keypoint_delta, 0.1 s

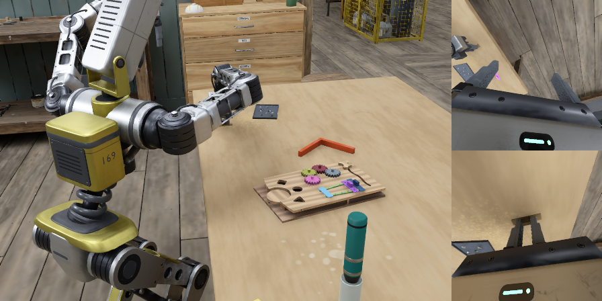R -33 673 1650, -3 97 25, -100 0 -9, 17. L -306 379 1735, 0 100 1, -83 0 56, 110. Base. Camera 691, -2 43 90, 100 4 0

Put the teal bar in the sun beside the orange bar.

R501480498496500500505500502 L500500500
